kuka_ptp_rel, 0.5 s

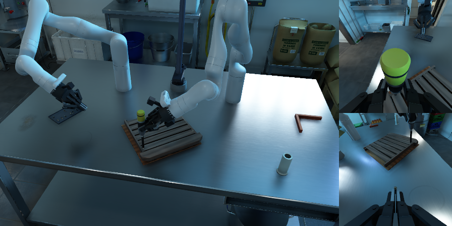R joints -70 62 -57 95 3 65 100, 447 -401 129, 0 76 -65, 98 -12 -15, 2. L joints 17 44 2 96 -82 50 -49, 573 -52 170, 12 -81 -58, -99 -13 -2, 31. Camera 1415 218 914, -78 -15 -61, -19 98 0

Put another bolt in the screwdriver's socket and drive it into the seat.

R: PTP_REL {A1 5.33, A2 15.53, A3 -4.97, A4 -6.71, A5 -5.47, A6 1.29, A7 7.01}
R: GRIP(0.0)
L: PTP_REL {A1 0.00, A2 0.14, A3 0.04, A4 -0.27, A5 0.10, A6 0.06, A7 -0.15}
L: GRIP(0.4)
